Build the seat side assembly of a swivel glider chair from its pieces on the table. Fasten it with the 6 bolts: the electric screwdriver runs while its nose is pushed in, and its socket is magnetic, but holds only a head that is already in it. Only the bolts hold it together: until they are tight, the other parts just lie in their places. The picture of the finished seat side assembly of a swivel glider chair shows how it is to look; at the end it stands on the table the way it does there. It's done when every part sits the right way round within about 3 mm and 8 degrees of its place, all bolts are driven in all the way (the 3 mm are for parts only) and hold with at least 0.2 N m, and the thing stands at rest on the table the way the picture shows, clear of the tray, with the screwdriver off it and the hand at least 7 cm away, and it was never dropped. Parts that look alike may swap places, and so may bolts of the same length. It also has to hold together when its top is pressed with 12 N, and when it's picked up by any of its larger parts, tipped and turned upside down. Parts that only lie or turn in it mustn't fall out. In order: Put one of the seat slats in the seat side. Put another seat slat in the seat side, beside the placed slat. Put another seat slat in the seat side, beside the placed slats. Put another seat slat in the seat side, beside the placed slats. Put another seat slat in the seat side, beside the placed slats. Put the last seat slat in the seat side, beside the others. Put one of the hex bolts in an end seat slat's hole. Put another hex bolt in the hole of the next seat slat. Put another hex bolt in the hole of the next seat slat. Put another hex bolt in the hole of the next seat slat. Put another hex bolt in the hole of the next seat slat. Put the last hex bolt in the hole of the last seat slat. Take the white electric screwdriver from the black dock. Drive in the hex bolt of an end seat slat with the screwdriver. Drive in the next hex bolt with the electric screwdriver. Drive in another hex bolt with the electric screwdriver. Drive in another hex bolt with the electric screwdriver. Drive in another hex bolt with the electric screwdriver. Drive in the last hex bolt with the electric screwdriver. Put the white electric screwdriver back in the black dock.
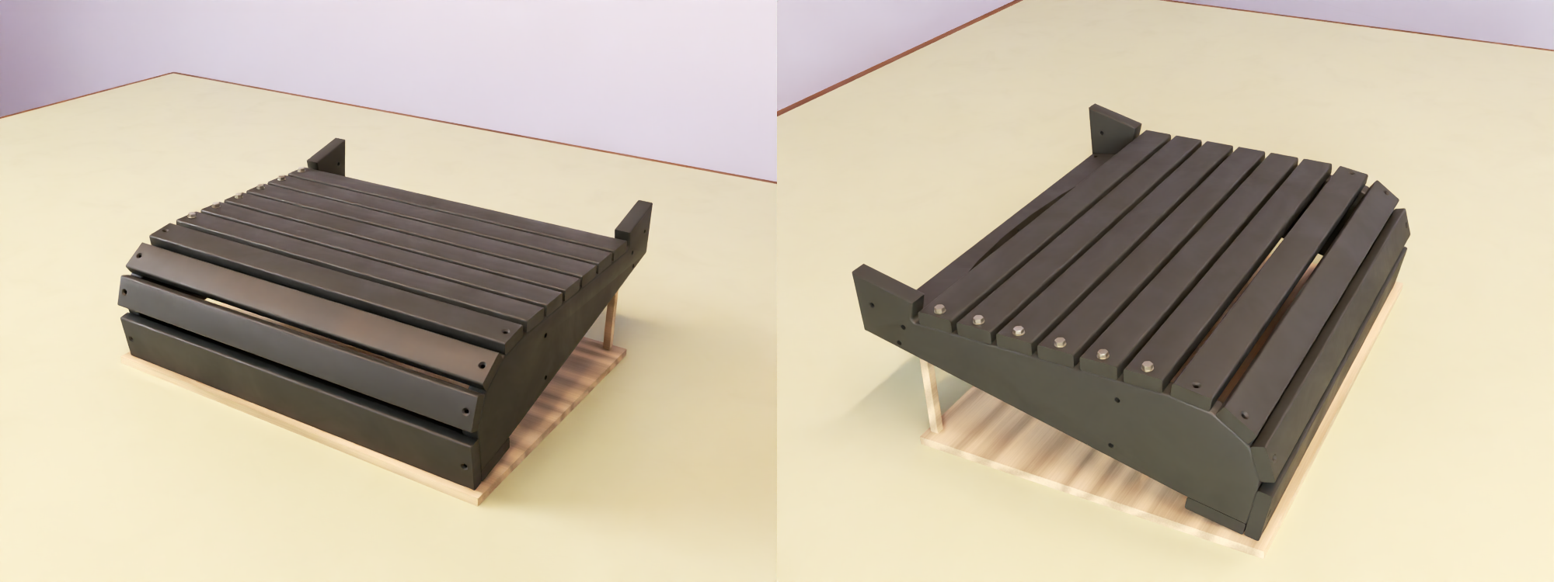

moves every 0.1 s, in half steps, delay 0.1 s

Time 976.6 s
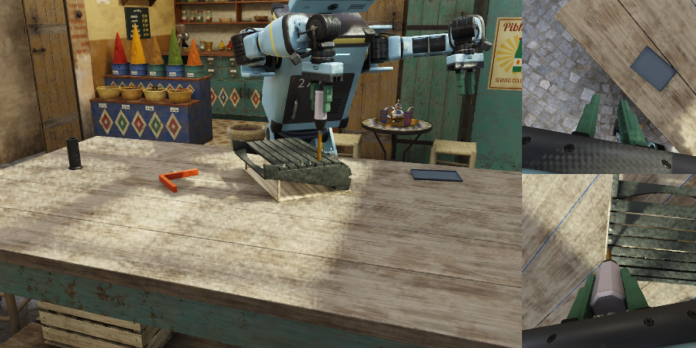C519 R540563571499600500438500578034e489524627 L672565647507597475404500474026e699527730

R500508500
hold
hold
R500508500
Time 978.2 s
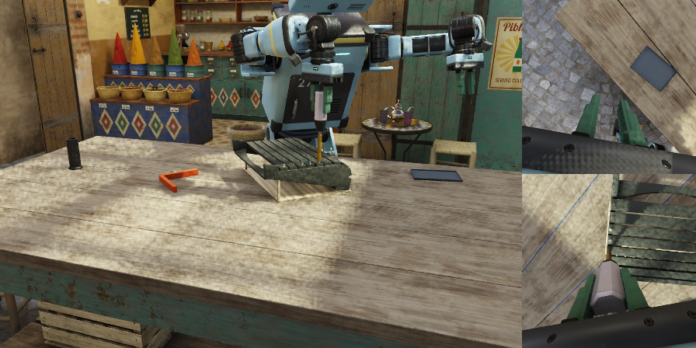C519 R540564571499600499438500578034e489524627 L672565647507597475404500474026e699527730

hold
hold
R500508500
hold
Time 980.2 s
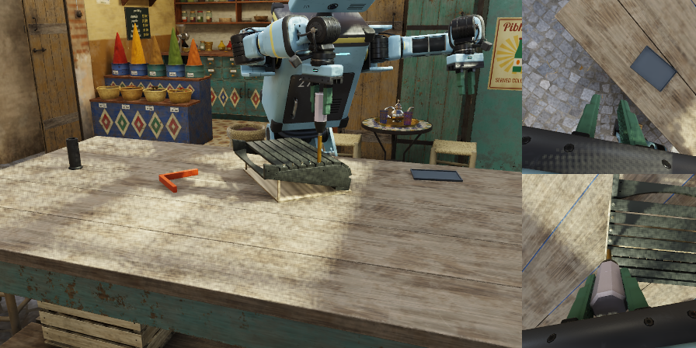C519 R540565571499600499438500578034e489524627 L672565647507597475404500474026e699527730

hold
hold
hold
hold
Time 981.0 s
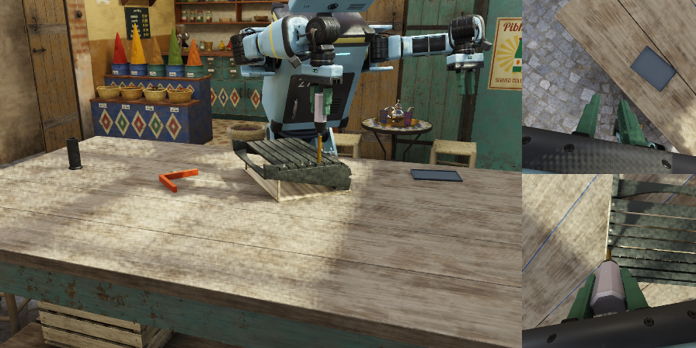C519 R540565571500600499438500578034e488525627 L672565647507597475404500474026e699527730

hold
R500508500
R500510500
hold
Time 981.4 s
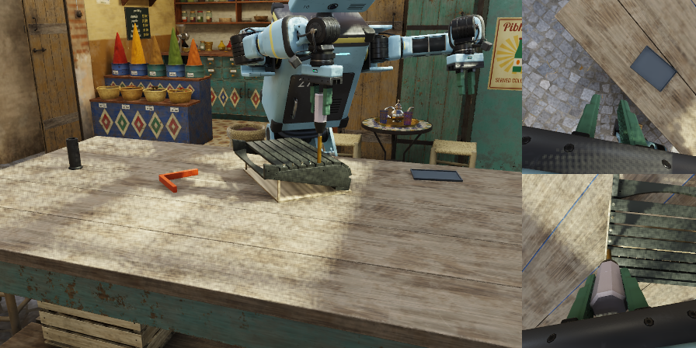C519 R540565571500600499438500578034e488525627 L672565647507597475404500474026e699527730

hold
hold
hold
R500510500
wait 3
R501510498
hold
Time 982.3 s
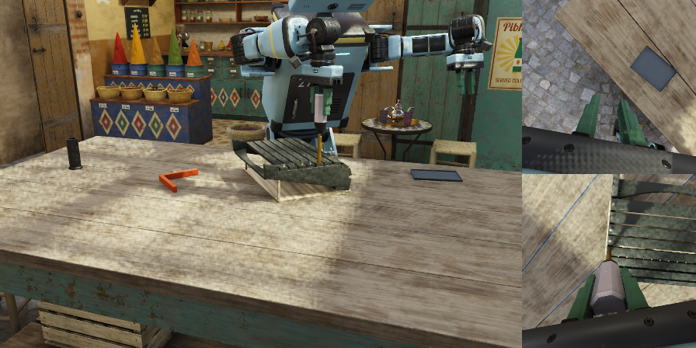C519 R540565571500600499438500578034e488525627 L672565647507597475404500474026e699527730

hold
hold
hold
hold
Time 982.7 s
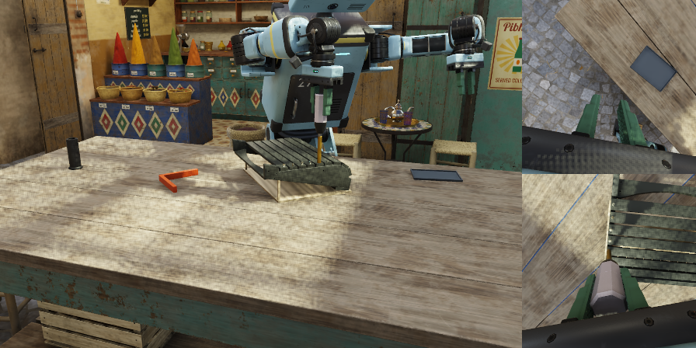C519 R540565571499600500438500578034e489525627 L672565647507597475404500474026e699527730

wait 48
R500506500
R500500500
R500490500
R498480499
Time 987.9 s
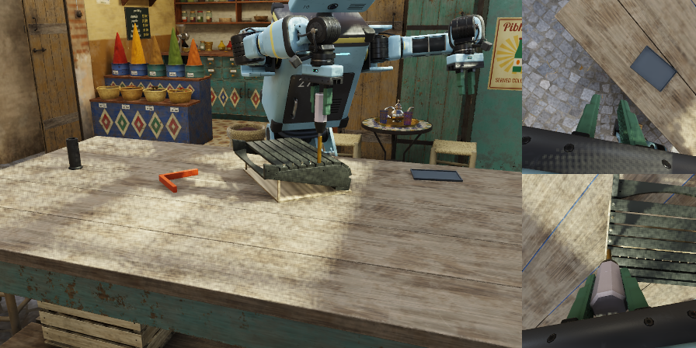C519 R540565571499600499438500578034e489525627 L672565647507597475404500474026e699527730

R493474496
R485474494
R477488493
R470498489
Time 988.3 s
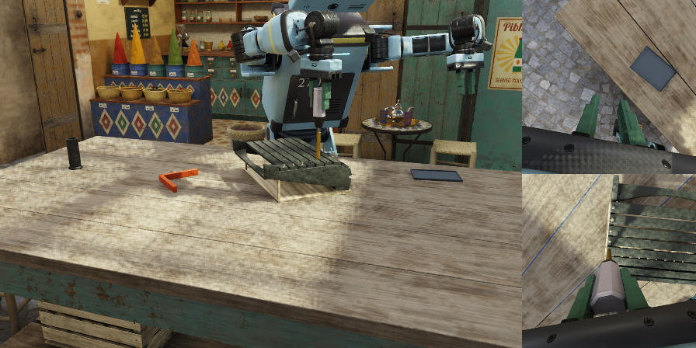C519 R538561570500600500438500578034e489523627 L672565647507597475404500474026e699527730

R476502490
R488504496
R498502499
R500500500
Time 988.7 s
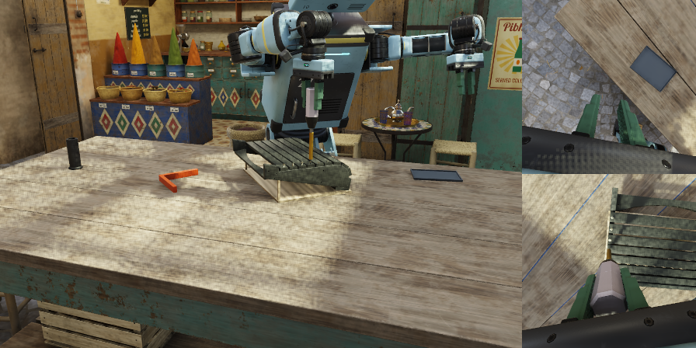C519 R534561569500600500438500579034e486523627 L672565647507597475404500474026e699527730

hold
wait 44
R499500502
R499502502
R500506500
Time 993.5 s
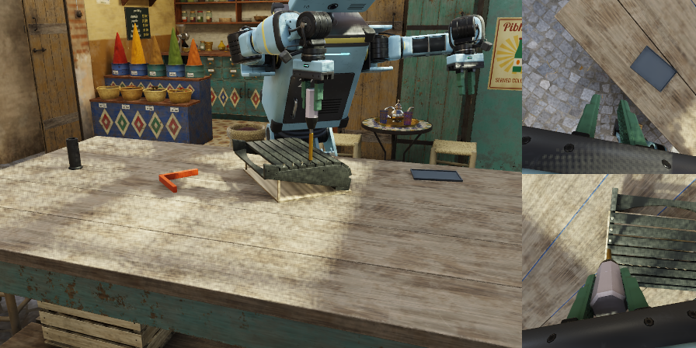C519 R533561569500600500438500578033e486523627 L672565647507597475404500474026e699527730

R500504500
R500502500
R498502499
hold
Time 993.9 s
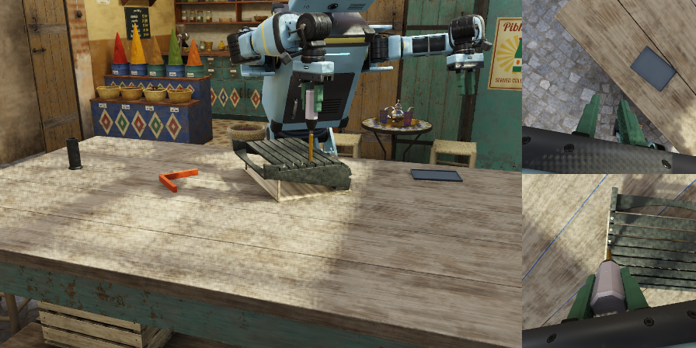C519 R533562569500600500438500578033e486524627 L672565647507597475404500474026e699527730

R500504500
hold
R500504500
R500506500
hold
R500506500
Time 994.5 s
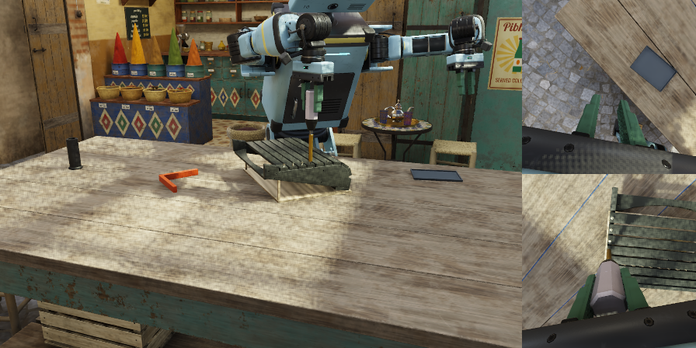C519 R533562569500600500438500578033e486524627 L672565647507597475404500474026e699527730

R500506500
hold
R500508500
hold
R500508500
hold
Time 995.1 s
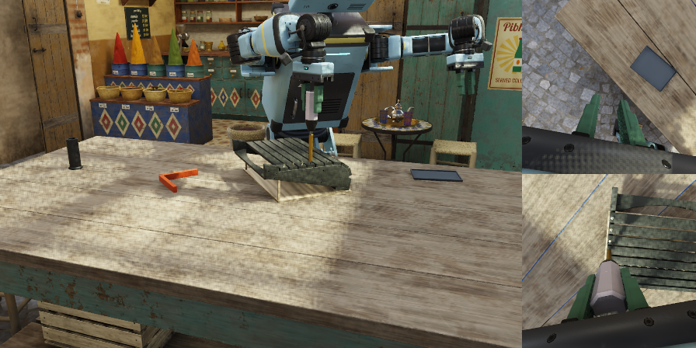C519 R533563569500600500438500579033e486524627 L672565647507597475404500474026e699527730

R500508500
hold
R500506500
hold
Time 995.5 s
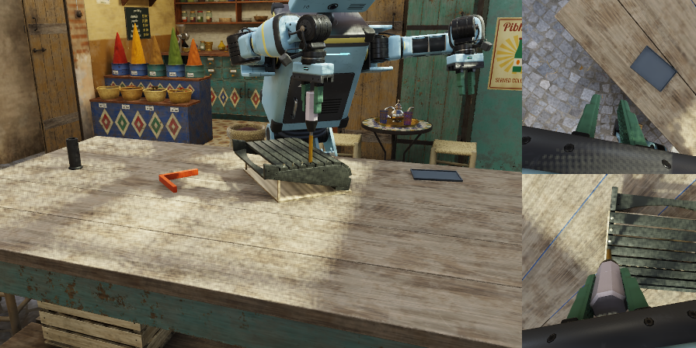C519 R533563569500600500438500578033e486524627 L672565647507597475404500474026e699527730

hold
hold
hold
hold
hold
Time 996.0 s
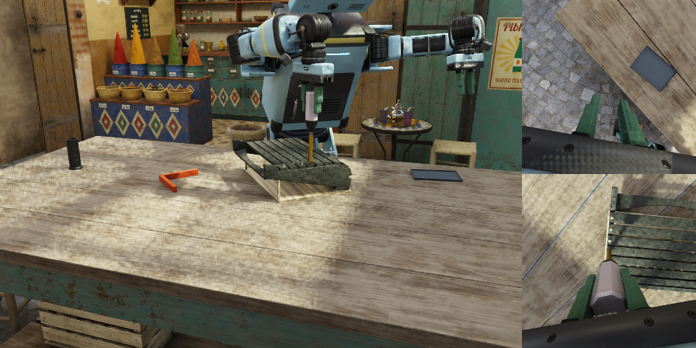C519 R533563569500600500438500579033e486524627 L672565647507597475404500474026e699527730

hold
hold
R500508500
R500510500
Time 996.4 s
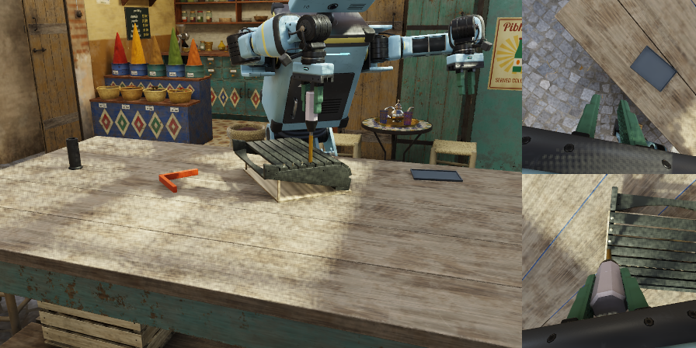C519 R533563569500600500438500579033e486524627 L672565647507597475404500474026e699527730

R500512500
R501512498
hold
R500510500
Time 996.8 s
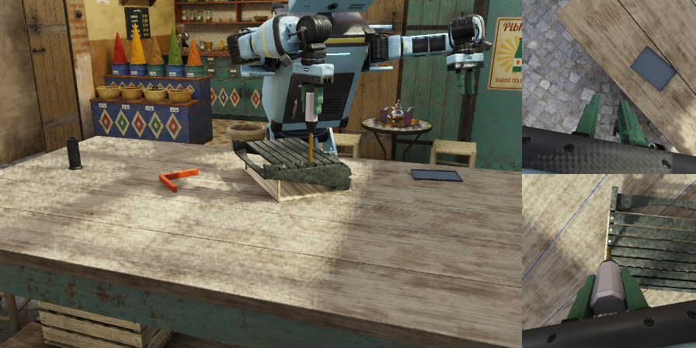C519 R534564569499600500438500579033e486525627 L672565647507597475404500474026e699527730

R500512500
hold
hold
hold
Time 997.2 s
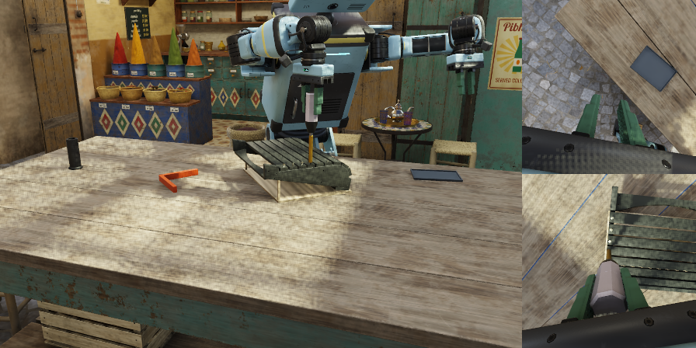C519 R533564569500600500438500578033e486525627 L672565647507597475404500474026e699527730

hold
hold
hold
R498512499
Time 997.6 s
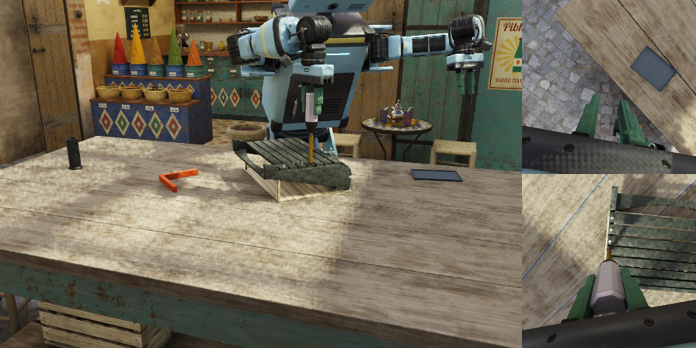C519 R534564569500600500438500578033e486525627 L672565647507597475404500474026e699527730

hold
hold
hold
R500510500
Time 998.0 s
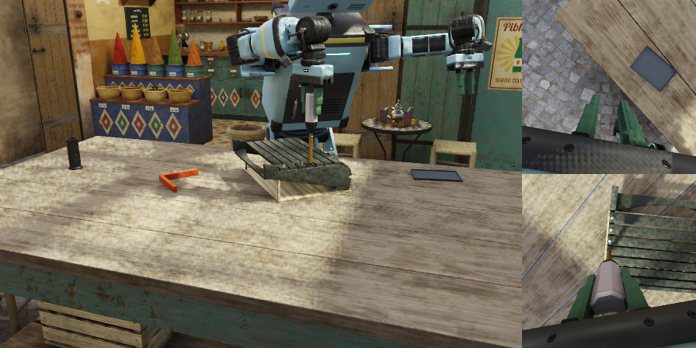C519 R533564569500600500438500578033e485525627 L672565647507597475404500474026e699527730

hold
R500510500
hold
hold
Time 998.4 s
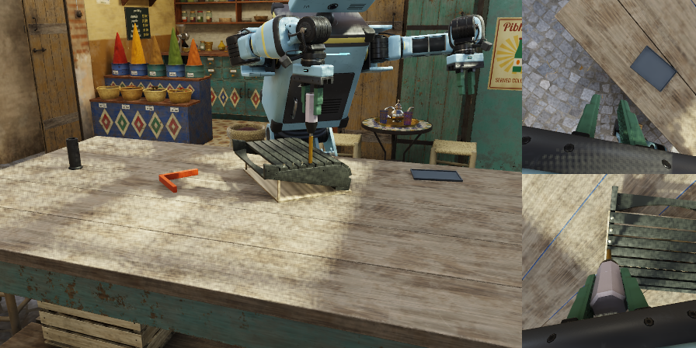C519 R533564569500600499438500578033e485525627 L672565647507597475404500474026e699527730

R500512500
hold
hold
hold
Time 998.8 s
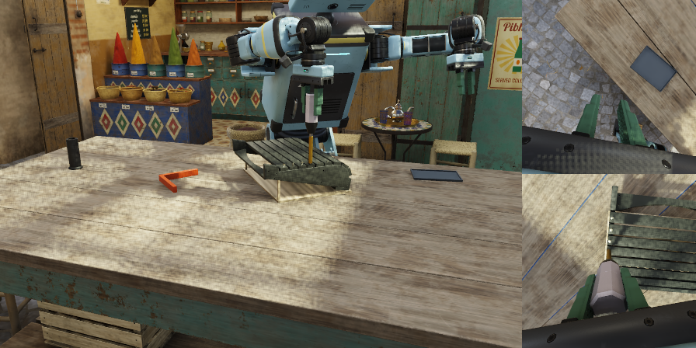C519 R533565569500600499438500578033e485525627 L672565647507597475404500474026e699527730

hold
hold
hold
hold
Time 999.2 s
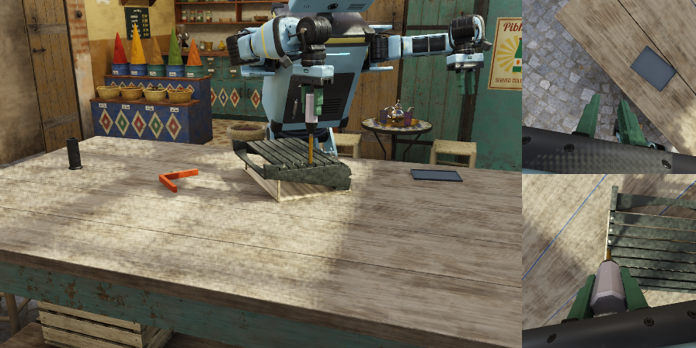C519 R533565569500600499438500578033e485525627 L672565647507597475404500474026e699527730

hold
hold
hold
hold
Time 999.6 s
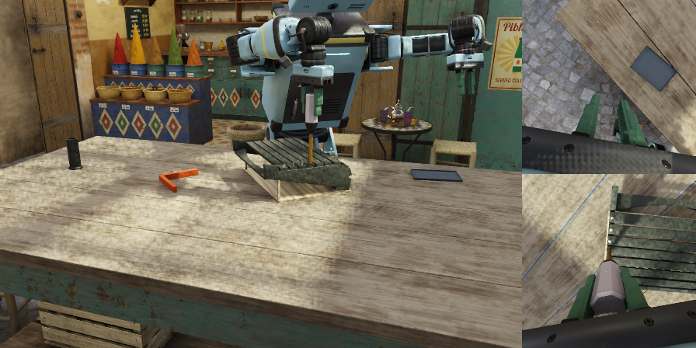C519 R533565569500600499438500578033e485525627 L672565647507597475404500474026e699527730

hold
R500510500
hold
hold
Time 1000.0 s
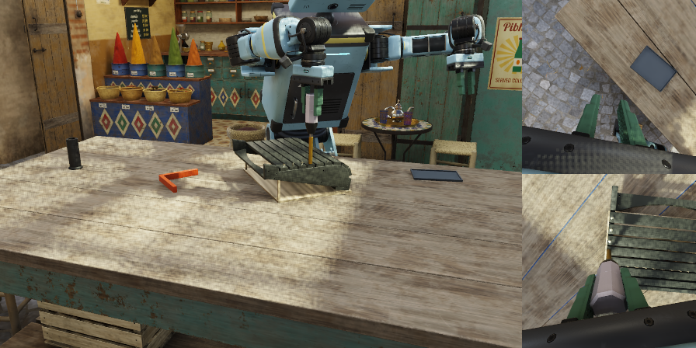C519 R533565569500600499438500578033e485525627 L672565647507597475404500474026e699527730

R500512500
hold
hold
R501510498
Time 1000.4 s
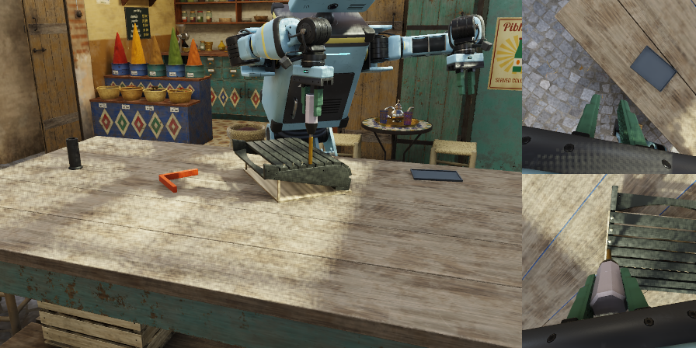C519 R533565569500600499438500579033e485526627 L672565647507597475404500474026e699527730

hold
R500510500
R500512500
hold
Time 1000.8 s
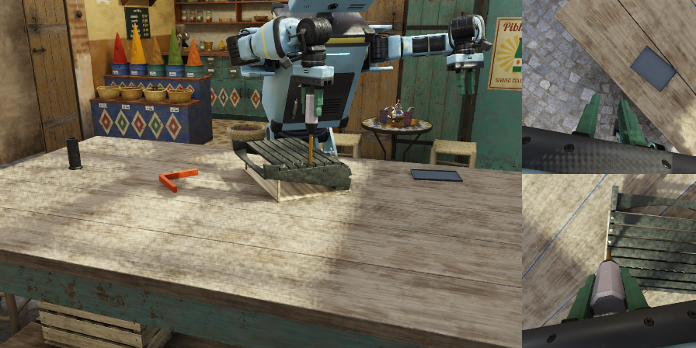C519 R534565569499600499438500578033e485526627 L672565647507597475404500474026e699527730

hold
R500512500
hold
hold
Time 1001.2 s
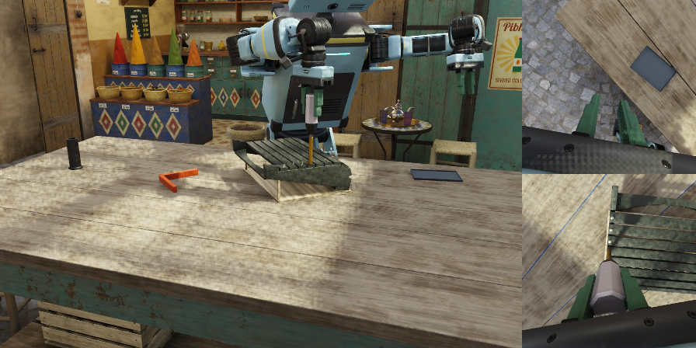C519 R534565569499600499438500578033e485526627 L672565647507597475404500474026e699527730

hold
hold
hold
hold
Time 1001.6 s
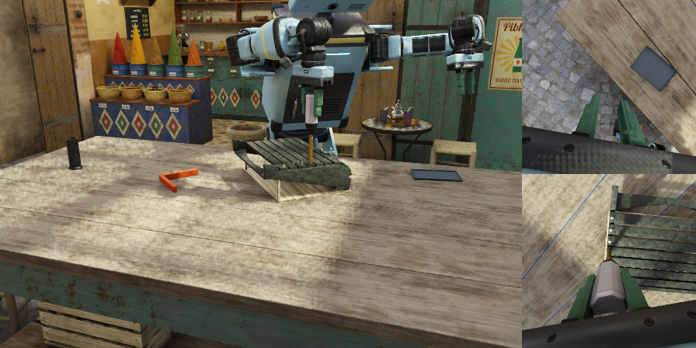C519 R533565569500600499438500578033e485526627 L672565647507597475404500474026e699527730

hold
hold
hold
hold
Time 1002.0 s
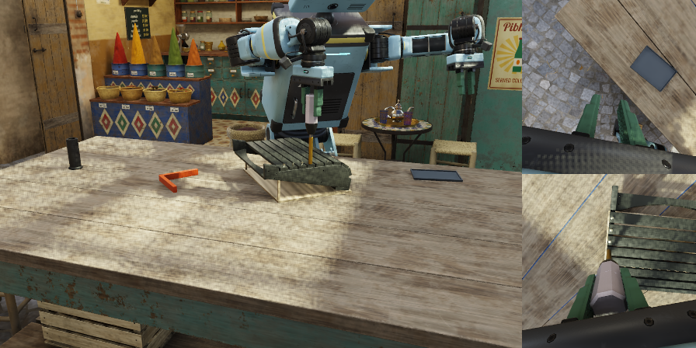C519 R533565569500600499438500578033e485526627 L672565647507597475404500474026e699527730

hold
hold
hold
hold
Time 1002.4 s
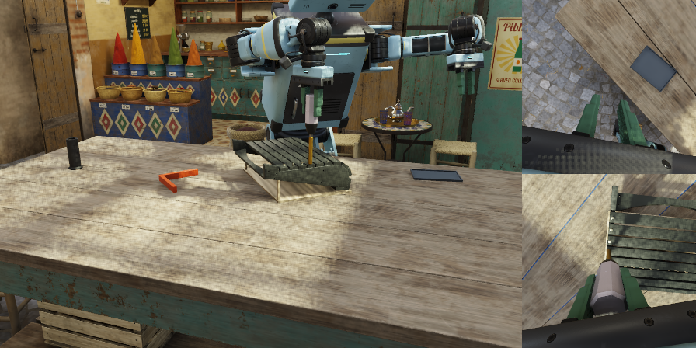C519 R533565569500600499438500578033e485526627 L672565647507597475404500474026e699527730

hold
hold
hold
hold
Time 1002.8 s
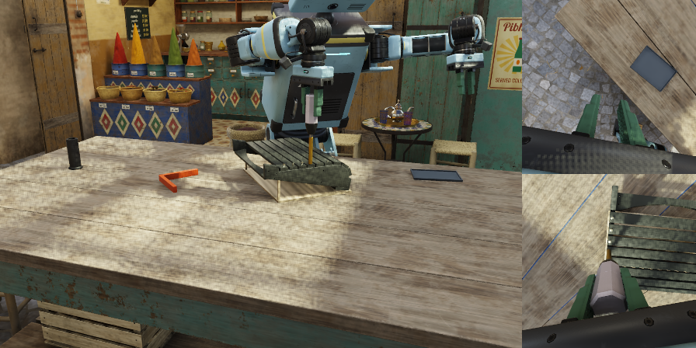C519 R533565569500600499438500578033e485526627 L672565647507597475404500474026e699527730

hold
hold
hold
hold
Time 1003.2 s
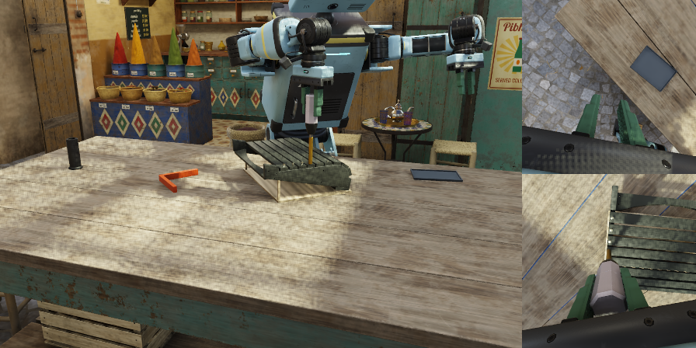C519 R533565569500600499438500578033e485526627 L672565647507597475404500474026e699527730

hold
hold
hold
hold
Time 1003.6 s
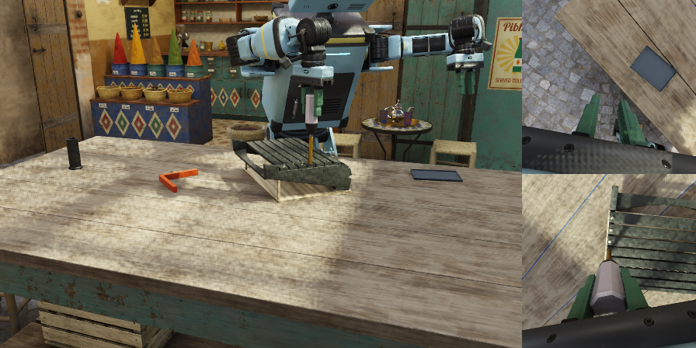C519 R533565569500600499438500578033e485526627 L672565647507597475404500474026e699527730

hold
hold
hold
hold
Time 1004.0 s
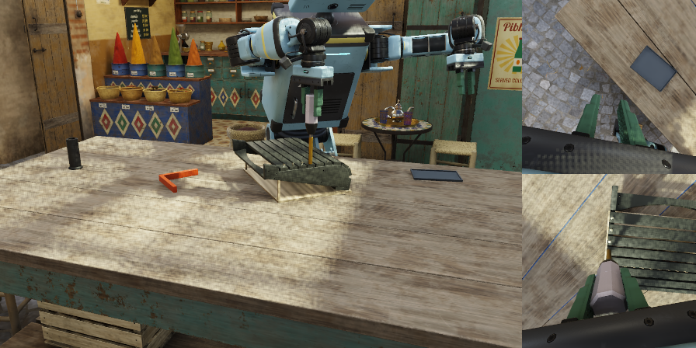C519 R533565569500600499438500578033e485526627 L672565647507597475404500474026e699527730

hold
hold
hold
hold
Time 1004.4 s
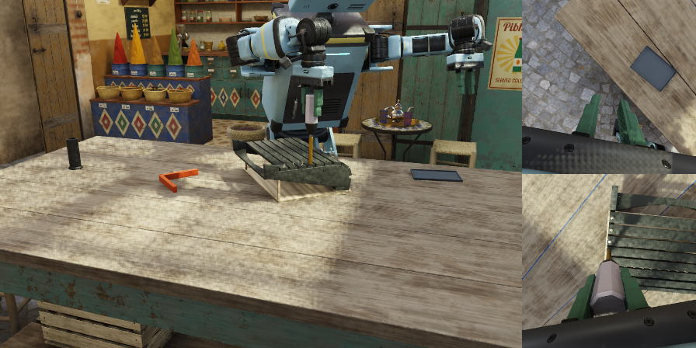C519 R533565569500600499438500579033e485526627 L672565647507597475404500474026e699527730

hold
hold
hold
hold
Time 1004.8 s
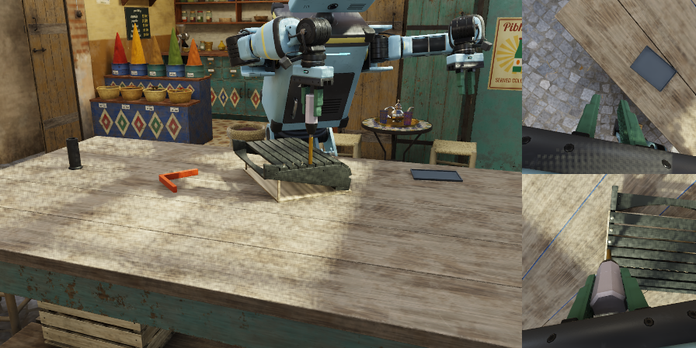C519 R533565569500600499438500578033e485526627 L672565647507597475404500474026e699527730

hold
hold
hold
hold
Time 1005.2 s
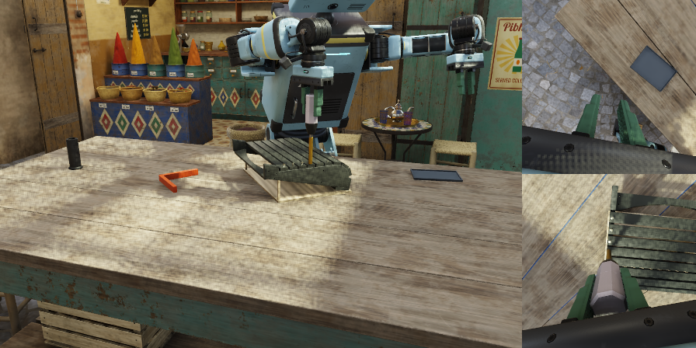C519 R533565569500600499438500578033e485526627 L672565647507597475404500474026e699527730

hold
hold
hold
hold
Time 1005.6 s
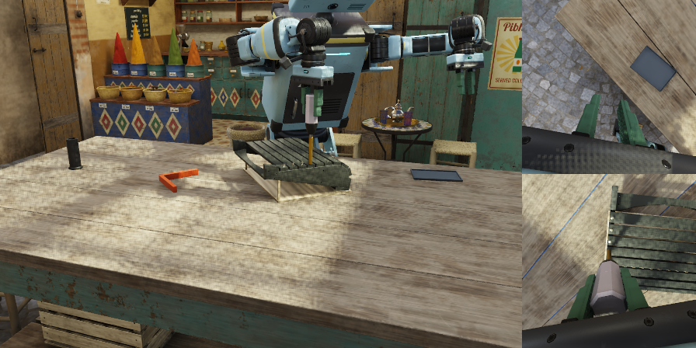C519 R533565569500600499438500579033e485526627 L672565647507597475404500474026e699527730

hold
hold
hold
hold
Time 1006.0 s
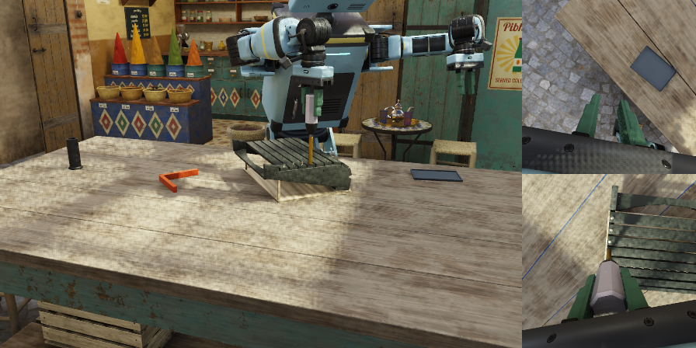C519 R533565569500600499438500579033e485526627 L672565647507597475404500474026e699527730

hold
hold
R500510500
R500506500
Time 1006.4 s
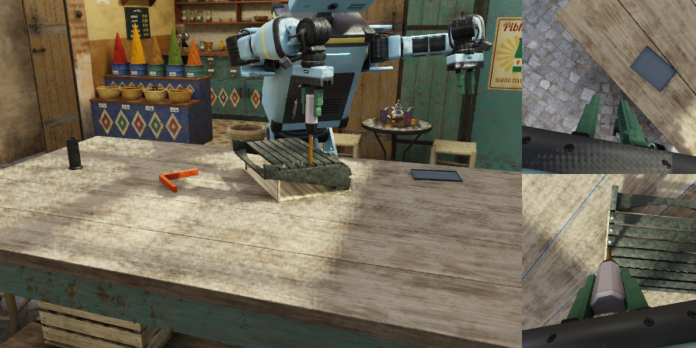C519 R533565569500600499438500579033e485526627 L672565647507597475404500474026e699527730

R502498501
R500488500
R498480499e502484501
R490474497 Le500502500
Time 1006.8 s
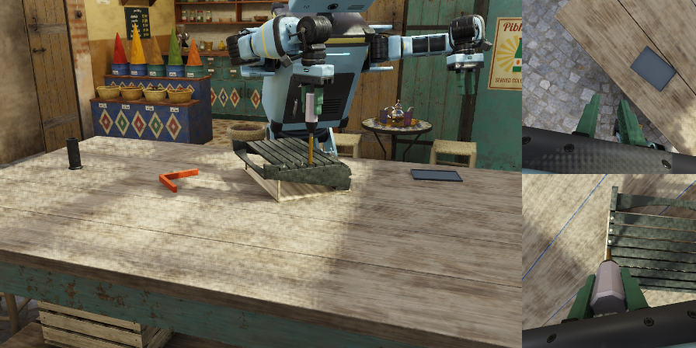C519 R533564569500600500438500578033e485525627 L672565647507597475404500474026e699527730

R480474494
R474484489
R470506489
R482504491
